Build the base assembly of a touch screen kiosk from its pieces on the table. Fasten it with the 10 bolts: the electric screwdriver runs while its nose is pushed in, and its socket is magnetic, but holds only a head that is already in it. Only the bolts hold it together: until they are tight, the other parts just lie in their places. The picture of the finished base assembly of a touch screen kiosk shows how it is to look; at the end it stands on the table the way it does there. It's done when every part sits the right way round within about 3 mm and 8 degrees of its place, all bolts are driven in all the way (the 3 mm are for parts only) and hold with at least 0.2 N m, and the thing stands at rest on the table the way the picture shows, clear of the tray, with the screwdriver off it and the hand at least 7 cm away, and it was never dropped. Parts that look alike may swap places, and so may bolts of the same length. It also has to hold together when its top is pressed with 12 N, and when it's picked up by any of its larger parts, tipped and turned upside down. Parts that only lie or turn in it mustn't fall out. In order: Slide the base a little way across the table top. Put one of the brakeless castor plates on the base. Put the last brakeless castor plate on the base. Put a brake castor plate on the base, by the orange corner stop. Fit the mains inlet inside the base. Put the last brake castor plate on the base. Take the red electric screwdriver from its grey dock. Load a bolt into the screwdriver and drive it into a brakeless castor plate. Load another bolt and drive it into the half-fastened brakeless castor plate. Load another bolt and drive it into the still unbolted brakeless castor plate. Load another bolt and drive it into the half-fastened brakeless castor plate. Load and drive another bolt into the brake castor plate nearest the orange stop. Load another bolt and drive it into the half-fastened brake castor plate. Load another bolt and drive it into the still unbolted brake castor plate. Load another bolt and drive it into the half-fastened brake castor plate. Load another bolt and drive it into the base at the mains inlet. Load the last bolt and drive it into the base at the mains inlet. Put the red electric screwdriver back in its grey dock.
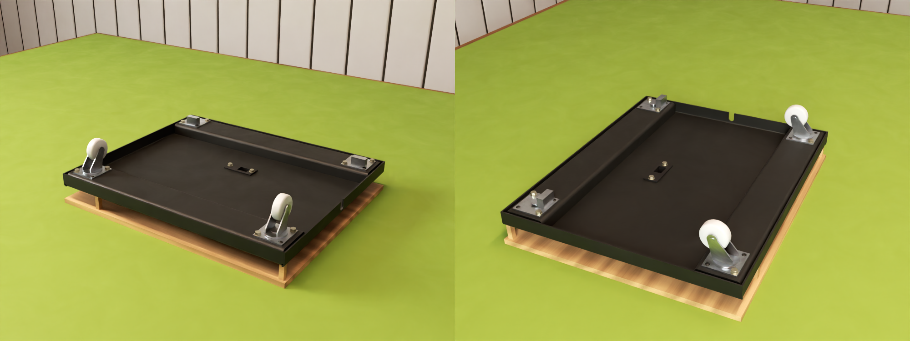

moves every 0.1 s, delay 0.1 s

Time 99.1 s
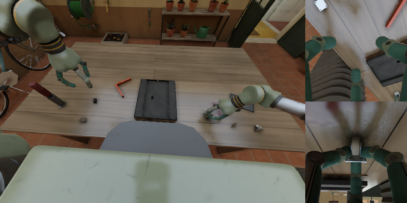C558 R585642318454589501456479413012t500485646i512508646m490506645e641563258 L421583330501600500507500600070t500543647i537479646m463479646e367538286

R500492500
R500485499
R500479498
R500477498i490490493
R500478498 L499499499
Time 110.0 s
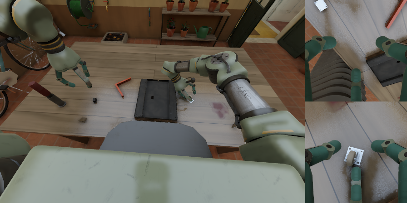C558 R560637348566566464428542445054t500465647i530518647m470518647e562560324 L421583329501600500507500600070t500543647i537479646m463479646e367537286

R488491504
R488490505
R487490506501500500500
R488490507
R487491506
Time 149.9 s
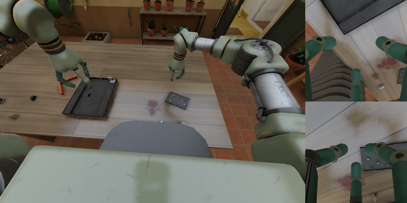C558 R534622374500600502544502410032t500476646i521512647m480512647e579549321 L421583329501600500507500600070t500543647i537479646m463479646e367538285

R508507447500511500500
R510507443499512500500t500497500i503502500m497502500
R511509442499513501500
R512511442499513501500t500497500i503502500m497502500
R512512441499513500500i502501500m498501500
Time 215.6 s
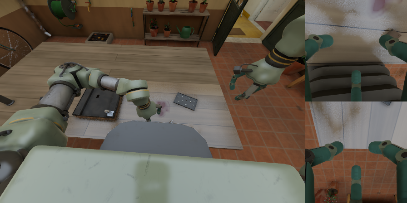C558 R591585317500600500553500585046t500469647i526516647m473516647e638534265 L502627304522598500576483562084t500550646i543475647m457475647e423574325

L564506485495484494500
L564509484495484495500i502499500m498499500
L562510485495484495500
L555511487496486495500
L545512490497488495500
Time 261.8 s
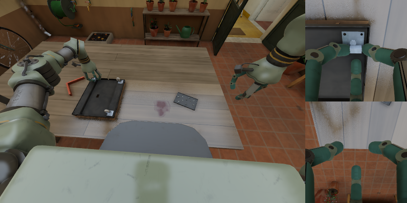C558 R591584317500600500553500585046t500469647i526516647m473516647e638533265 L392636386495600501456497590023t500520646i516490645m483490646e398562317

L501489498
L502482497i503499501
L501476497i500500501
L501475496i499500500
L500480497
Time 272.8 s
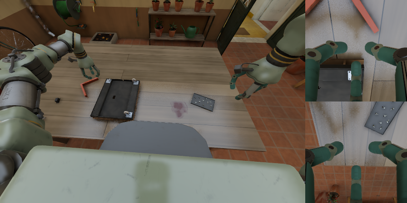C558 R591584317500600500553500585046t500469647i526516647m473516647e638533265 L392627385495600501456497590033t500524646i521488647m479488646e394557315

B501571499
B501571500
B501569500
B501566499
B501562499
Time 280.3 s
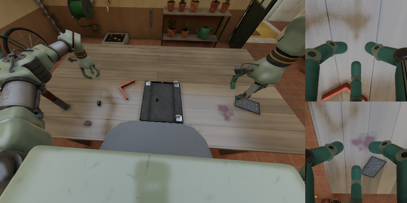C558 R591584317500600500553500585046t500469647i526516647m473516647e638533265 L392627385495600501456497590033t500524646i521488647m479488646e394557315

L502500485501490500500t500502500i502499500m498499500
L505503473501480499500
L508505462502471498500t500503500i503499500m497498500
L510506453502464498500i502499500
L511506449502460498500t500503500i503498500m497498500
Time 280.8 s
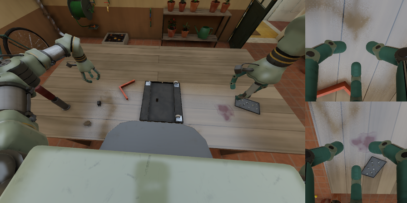C558 R591584317500600500553500585046t500469647i526516647m473516647e638533265 L395628375496600501432496573038t500527646i523487647m477486646e383558306

L512508447501458498500
L513508447501456497500t500503500i503498500m497499500
L512509447501456497500
L511510447501456498500m499499500
L509510448501458498500
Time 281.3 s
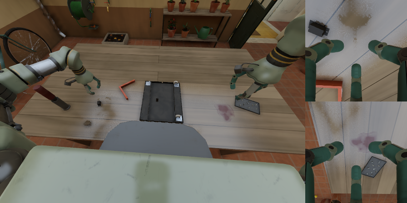C558 R591584317500600500553500585046t500469647i526516647m473516647e638533265 L400632353497600501402497520046t500531647i527484647m473485646e370562290

L509510451500461498500
L508507461500469498500
L507505472500477498500
L504501484500487499500
L502500492
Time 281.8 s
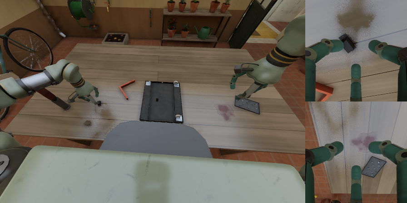C558 R591584318500600500553500585046t500469647i526516647m473516647e639533266 L403636339499600501402499480046t500531647i527484647m474484646e365563281

hold
hold
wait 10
L500501499
L501505499
L501511499499500500500
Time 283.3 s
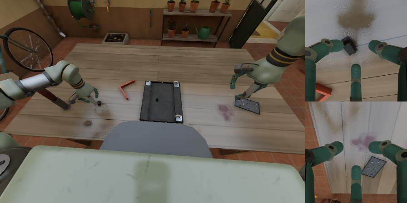C558 R591584317500600500553500585046t500469647i526516647m473516647e638533266 L403636338499600501403499477046t500531647i527484647m474484646e365563280

L501516500
L500518500
L500517501
L500513500
L500509499
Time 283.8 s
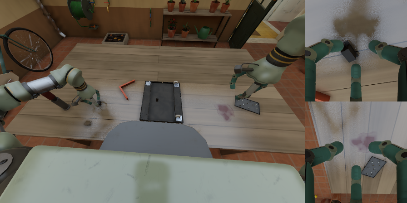C558 R591584317500600500553500585046t500469647i526516647m473516647e638533266 L404642338499600500403499477046t500531647i527484647m474484646e366566281

L500504499500500500500
hold
hold
hold
Lt500495500i495503500m504502500
L500499499
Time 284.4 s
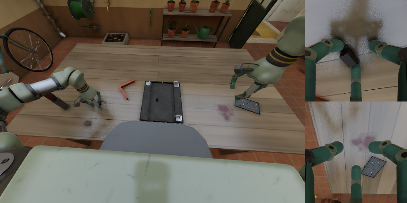C558 R591584317500600500553500585046t500469647i526516647m473516647e638533266 L404645338499600500403499477045t500530647i526485647m474485646e366567282

Lt500495500m504502500
Li497502499
Lt500496498i494504497m506504498
Lt500499500i499500500m501501500
Lt500496501i497502501m503502501
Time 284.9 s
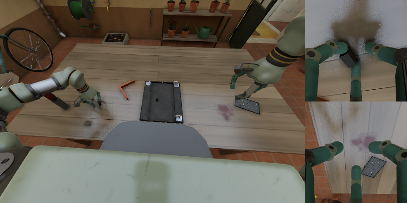C558 R591584317500600500553500585046t500469647i526516647m473516647e638533266 L404645338499600500403499477031t500523645i520489645m479488646e366567282

Lt500498501i502499501m498499501
Lt500501500i499500500m501500500
Lt500499498i495502497m505502497
Lt500496498i493504497m508504497
Li493504498m507504498
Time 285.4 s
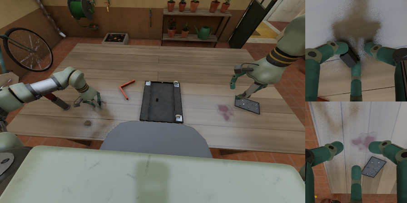C558 R591584317500600500553500585046t500469647i526516647m473516647e638533266 L404645338499600500403499477029t500522646i519489646m480489646e366567282

hold
hold
L500498499
L500496499
L500492500
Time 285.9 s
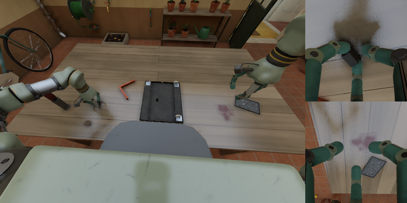C558 R591584317500600500553500585046t500469647i526516647m473516647e638533266 L404645338499600500403499477024t500518645i519491646m481491646e366567282

L500484499
L500478499
L501476499
L502480499
L502487499
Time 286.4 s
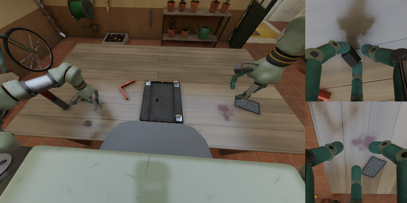C558 R591584317500600500553500585046t500469647i526516647m473516647e638533266 L404637338499600500403499477024t500518645i519491646m481491646e365564281

hold
hold
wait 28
L504499499498500504500
L511498499496499509500
L523498500491497518500
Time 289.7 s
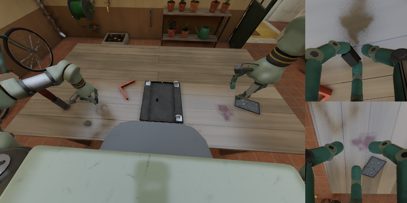C558 R591584318500600500553500585046t500469647i526516647m473516647e639533266 L404636338497600499403497477024t500518645i519491646m481491646e367564283

L534498501487495528500
L544498502484493537500e572496586
L550498501483492542500e595485593
L551498501483493546500e615481589
L550500501484493547500
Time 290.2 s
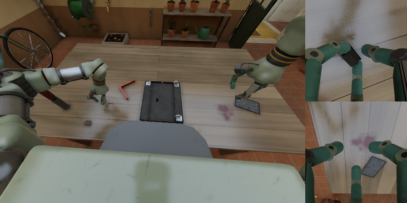C558 R591584317500600500553500585046t500469647i526516647m473516647e638533265 L419636338457588477416452475024t500518645i519491646m481491646e395562315

L544505501486495542500e627502553
L536511502490496534500
L525513501494498523500
L513516499497499513500i495500499m505500499
L504513498i495501498m505501498
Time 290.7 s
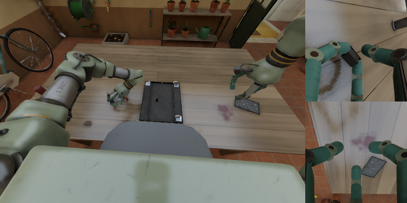C558 R591585317500600500553500585046t500469647i526516647m473516647e638533265 L432639338424552461451415482024t500518645i519491646m481491646e431565329

L500510498i494501498
Lt500501500i495500498m505500498
Lt500503501i498499499m502498499
Lt500509502i504495500m496495500
L500499499t500509502i505495501m495495501
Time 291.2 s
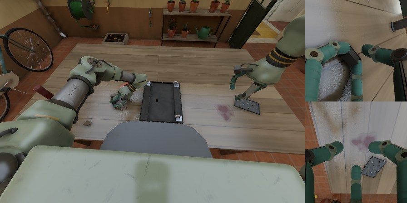C558 R591585317500600500553500585046t500469647i526516647m473516647e638533265 L434643338422548460455412483026t500520645i519491646m480490646e437569329

Li506495501m495495501
Li503498500m497498500
Lm499499500
Lt500502500i501499500m499500500
L501498500t500502500m499499500
L503497501
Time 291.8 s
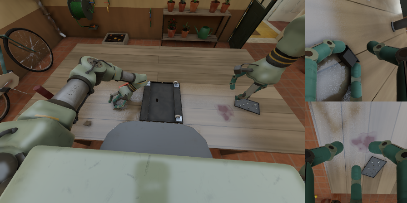C558 R591585317500600500553500585046t500469647i526516647m473516647e638533265 L434643338422548460455412483041t500528647i524486646m475486646e437569329

L507494502
L510491504i501500500
L511490505
L510490505
L507493503
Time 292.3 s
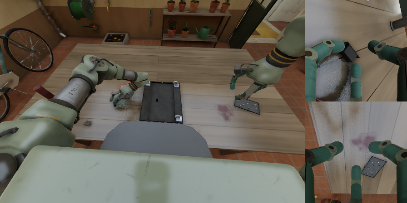C558 R591585317500600500553500585046t500469647i526516647m473516647e638533265 L437641340422548460455412483044t500530647i526485647m474485646e440567329

hold
hold
hold
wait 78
L499498499499500499500
L498496498497503495500
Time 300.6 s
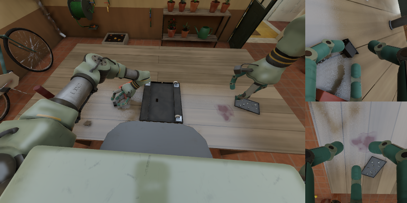C558 R591585317500600500553500585046t500469647i526516647m473516647e638533265 L439639341422548460455412483044t500530647i526485647m474485646e442566330

L497494498494506490500
L496490497489512482500
L494487496485517475500t500501500m499500500
L493485496482523470500
L493486496481526468500
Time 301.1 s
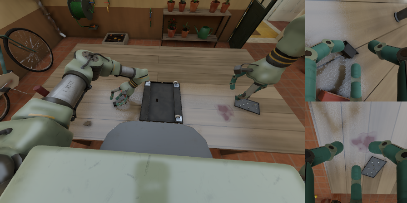C558 R591585317500600500553500585046t500469647i526516647m473516647e638533265 L438637340428559464436423502044t500530647i526485647m474485646e430560329

L493488496482529467500
L494490496483530468500
L494492497485532469500
L493494497487534470500i501499500
L492495496490535471500
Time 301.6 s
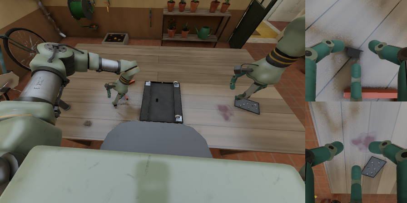C558 R591585317500600500553500585046t500469647i526516647m473516647e638533265 L437633339445579473420459544045t500531647i526485647m474485646e414554326

L492496495492536472500
L492497495494538473500
L492499495495539474500
L492501495497540475500
L492503494499540476500
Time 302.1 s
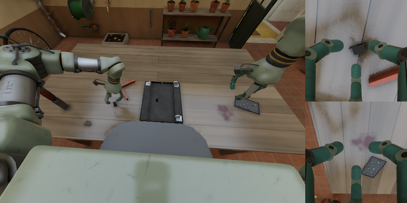C558 R591585317500600500553500585046t500469647i526516647m473516647e638533265 L434633339469594486446495584046t500531647i527484647m474485646e395551316

L492505495502540478500
L493505495504538480500
L494504496504531484500
L495503497504522488500
L497501498502512493500
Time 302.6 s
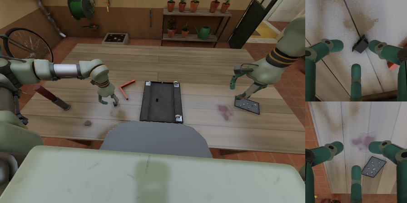C558 R591585317500600500553500585046t500469647i526516647m473516647e638533265 L432635337495600498498502600046t500531647i527484647m474485646e380552304

L499500499
hold
hold
hold
hold
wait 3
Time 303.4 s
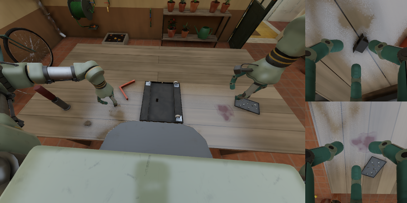C558 R591585317500600500553500585046t500469647i526516647m473516647e638533265 L432636337501600500509500600046t500531647i527484647m474485646e377553300

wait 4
L500500499
L500503499
L500508499501500500500
L500514499
L500518499501500501500
L500518499501500501500
L500516498
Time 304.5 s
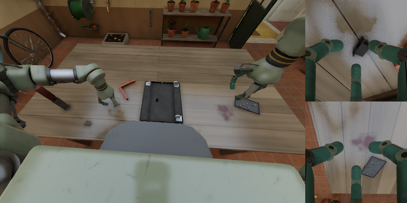C558 R591585317500600500553500585046t500469647i526516647m473516647e638533265 L432640337500600500509500600046t500531647i527484647m474485646e377555301

L500512498
L500507498
hold
L500500499
Lt500499500i499501500
